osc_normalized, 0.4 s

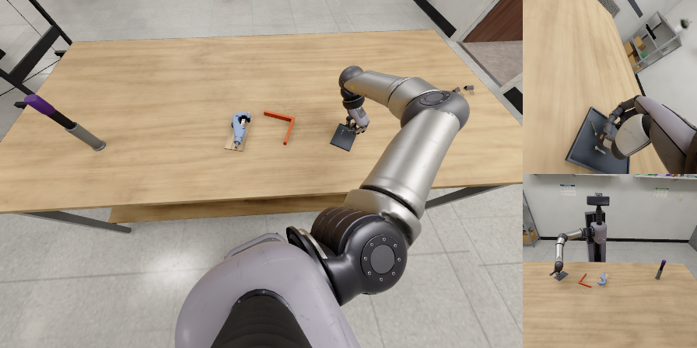R 377 -530 21, 4 2 -100, -93 -37 -5, 0, tips 15 34 87, 17 45 88, 6 37 60, -8 34 52. Base. Head -24 64. Camera 107 -28 560, 40 -18 -90, -41 -91 0

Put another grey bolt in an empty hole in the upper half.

[0.037, -0.010, -0.048, 0.000, 0.000, 0.000, 0.94, -0.009, -0.053, 0.022, -0.008, 0.055, 0.027, 0.000, 0.000, 0.026, 0.000, 0.000, 0.023, 0.000, 0.000, 0.000, 0.000, 0.000]
